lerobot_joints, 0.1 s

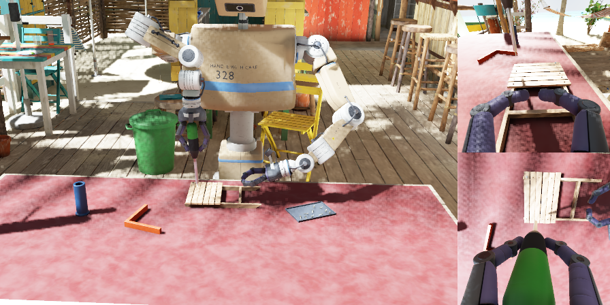R joints 115 14 -119 99 -62 20 84, 394 -151 222, -1 2 -100, 0 100 2, 28, tips 0 -22 146, 0 22 146. L joints 34 29 -64 77 -38 24 111, 341 10 80, 1 -95 -31, -100 -1 0, 12, tips 0 15 130, 0 -14 131. Torso joints 539. Base. Camera 1936 49 828, -93 -5 -37, -5 100 0
{"right_j1.pos": 115.1, "right_j2.pos": 13.9, "right_j3.pos": -119.4, "right_j4.pos": 99.3, "right_j5.pos": -62.0, "right_j6.pos": 20.1, "right_j7.pos": 84.2, "right_grip.pos": 22, "right_thumb_x.pos": 0.0, "right_thumb_y.pos": -22.3, "right_thumb_z.pos": 145.7, "right_index_x.pos": 0.0, "right_index_y.pos": 22.3, "right_index_z.pos": 146.5, "left_j1.pos": 33.6, "left_j2.pos": 28.9, "left_j3.pos": -63.7, "left_j4.pos": 77.3, "left_j5.pos": -38.3, "left_j6.pos": 23.6, "left_j7.pos": 111.1, "left_grip.pos": 10, "left_thumb_x.pos": 0.0, "left_thumb_y.pos": 14.7, "left_thumb_z.pos": 129.8, "left_index_x.pos": 0.0, "left_index_y.pos": -13.9, "left_index_z.pos": 130.5, "t1.pos": 539.1, "forward.pos": 0.0, "left.pos": 0.0, "turn_left.pos": 0.0}

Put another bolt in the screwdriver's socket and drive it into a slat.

{"right_j1.pos": 113.0, "right_j2.pos": 12.9, "right_j3.pos": -122.4, "right_j4.pos": 96.1, "right_j5.pos": -62.5, "right_j6.pos": 18.8, "right_j7.pos": 81.1, "right_grip.pos": 10, "right_thumb_x.pos": 0.0, "right_thumb_y.pos": 5.4, "right_thumb_z.pos": 132.9, "right_index_x.pos": 0.0, "right_index_y.pos": -17.0, "right_index_z.pos": 126.4, "left_j1.pos": 32.8, "left_j2.pos": 28.6, "left_j3.pos": -64.9, "left_j4.pos": 75.3, "left_j5.pos": -38.1, "left_j6.pos": 23.2, "left_j7.pos": 109.4, "left_grip.pos": 10, "left_thumb_x.pos": 0.0, "left_thumb_y.pos": 15.0, "left_thumb_z.pos": 129.7, "left_index_x.pos": 0.0, "left_index_y.pos": -14.1, "left_index_z.pos": 130.5, "t1.pos": 539.1, "forward.pos": 0.0, "left.pos": 0.2, "turn_left.pos": 0.0}
